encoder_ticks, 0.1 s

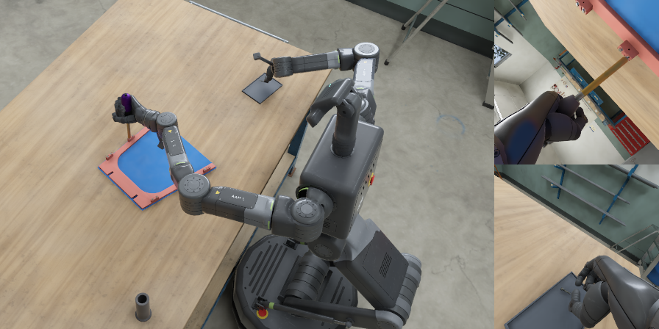R joints 65 80 -69 115 39 -88 123, 458 -488 31, 24 2 -97, 18 -98 3, 0, tips 17 36 106, 18 58 108, 7 43 74, -10 41 66, -21 39 59. L joints 90 12 -91 60 0 -44 -3, 807 85 163, 83 55 -9, -54 83 14, 0, tips 36 -63 103, 20 -35 71, 6 -34 71, -9 -29 66, -21 -29 65. Torso joints 190. Base. Camera 1 1078 1631, 17 -57 -80, -89 -43 12
2786,2960,1262,3356,2490,1049,3445,0,17,36,106,18,58,108,7,43,74,-10,41,66,-21,39,59,3071,2190,1011,2729,2046,1548,2018,0,36,-63,103,20,-35,71,6,-34,71,-9,-29,66,-21,-29,65,190,0,0,2048

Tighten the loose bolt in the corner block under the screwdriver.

2786,2959,1262,3355,2490,1049,3444,0,17,36,106,19,58,108,7,43,74,-10,41,66,-21,39,60,3063,2188,1010,2724,2026,1551,2029,0,34,-65,102,21,-44,57,6,-43,58,-10,-41,54,-22,-39,47,190,0,0,2048
